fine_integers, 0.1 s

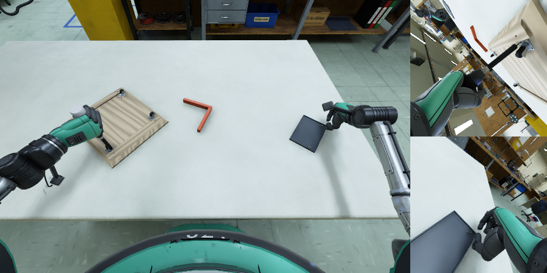R 518 -471 26, 7 -3 -100, 92 -38 8, 1, tips 18 35 106, 19 59 108, 7 43 74, -10 40 66, -21 39 59. L 459 344 165, 96 27 -9, -25 95 17, 0, tips 35 -64 102, 20 -38 67, 5 -37 67, -9 -33 62, -22 -32 59. Base. Head 0 52. Camera 112 0 561, 54 0 -84, 0 -100 0
51776,-47070,2582,25546,17079,690,101,1756,3507,10602,1864,5907,10794,654,4309,7439,-981,4028,6618,-2103,3856,5920,45949,34372,16460,-882,16725,3330,0,3458,-6405,10228,2007,-3831,6661,515,-3659,6681,-933,-3304,6195,-2196,-3179,5938,0,0,0,12,9076

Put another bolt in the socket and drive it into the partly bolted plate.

51773,-47041,2644,25544,17078,690,74,1768,3569,10621,1858,5858,10801,652,4309,7448,-984,4014,6599,-2074,3868,5864,45759,34372,16436,-870,16690,3350,0,3452,-6557,10226,2103,-4534,5568,512,-4469,6099,-1032,-4123,5529,-2265,-4166,4783,1,12,2,27,9076
